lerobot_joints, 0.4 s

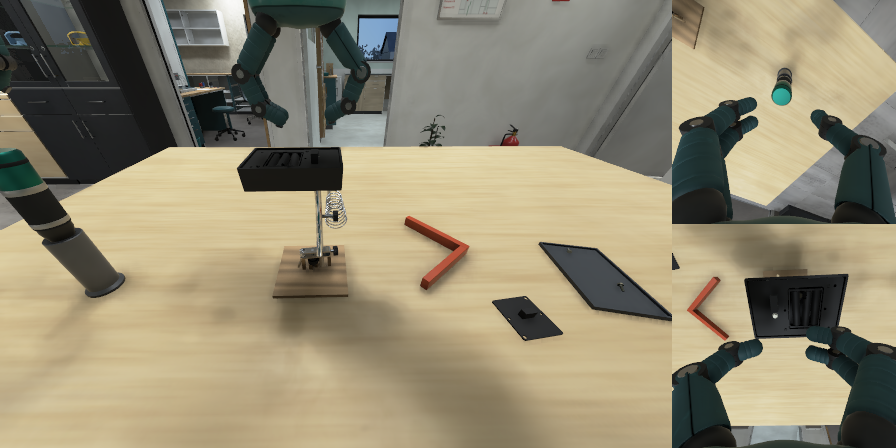R joints 98 24 -66 75 88 -97 -22, 488 36 233, 0 0 -100, -4 100 0, 44, tips 0 -31 131, 12 30 134, -12 30 134. L joints 85 89 -65 102 104 -93 -25, 435 371 280, -1 -3 -100, -51 86 -2, 59, tips 0 39 146, 12 -38 146, -12 -37 146. Torso joints 477. Base. Head 0 35. Camera 196 0 286, 82 0 -58, 0 -100 0
{"right_j1.pos": 97.9, "right_j2.pos": 24.3, "right_j3.pos": -65.8, "right_j4.pos": 74.7, "right_j5.pos": 87.9, "right_j6.pos": -96.8, "right_j7.pos": -22.3, "right_grip.pos": 35, "right_thumb_x.pos": 0.0, "right_thumb_y.pos": -30.6, "right_thumb_z.pos": 131.4, "right_index_x.pos": 11.5, "right_index_y.pos": 30.2, "right_index_z.pos": 134.0, "right_middle_x.pos": -11.5, "right_middle_y.pos": 30.2, "right_middle_z.pos": 134.0, "left_j1.pos": 85.3, "left_j2.pos": 88.6, "left_j3.pos": -65.0, "left_j4.pos": 102.1, "left_j5.pos": 104.0, "left_j6.pos": -92.6, "left_j7.pos": -24.8, "left_grip.pos": 47, "left_thumb_x.pos": 0.0, "left_thumb_y.pos": 39.0, "left_thumb_z.pos": 145.6, "left_index_x.pos": 11.5, "left_index_y.pos": -37.5, "left_index_z.pos": 146.4, "left_middle_x.pos": -11.5, "left_middle_y.pos": -37.3, "left_middle_z.pos": 146.2, "t1.pos": 476.5, "forward.pos": 0.0, "left.pos": 0.0, "turn_left.pos": 0.0, "pan.pos": 0.1, "tilt.pos": 35.1}

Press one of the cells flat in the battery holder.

{"right_j1.pos": 100.5, "right_j2.pos": 16.7, "right_j3.pos": -65.7, "right_j4.pos": 68.8, "right_j5.pos": 87.3, "right_j6.pos": -96.9, "right_j7.pos": -20.1, "right_grip.pos": 96, "right_thumb_x.pos": 0.0, "right_thumb_y.pos": -72.9, "right_thumb_z.pos": 145.8, "right_index_x.pos": 11.5, "right_index_y.pos": 69.1, "right_index_z.pos": 147.1, "right_middle_x.pos": -11.5, "right_middle_y.pos": 69.2, "right_middle_z.pos": 147.1, "left_j1.pos": 85.3, "left_j2.pos": 88.6, "left_j3.pos": -65.0, "left_j4.pos": 102.1, "left_j5.pos": 104.0, "left_j6.pos": -92.6, "left_j7.pos": -24.8, "left_grip.pos": 48, "left_thumb_x.pos": 0.0, "left_thumb_y.pos": 40.0, "left_thumb_z.pos": 145.3, "left_index_x.pos": 11.5, "left_index_y.pos": -37.8, "left_index_z.pos": 146.5, "left_middle_x.pos": -11.5, "left_middle_y.pos": -37.6, "left_middle_z.pos": 146.3, "t1.pos": 476.6, "forward.pos": 0.2, "left.pos": 0.0, "turn_left.pos": 0.0, "pan.pos": 0.1, "tilt.pos": 35.1}
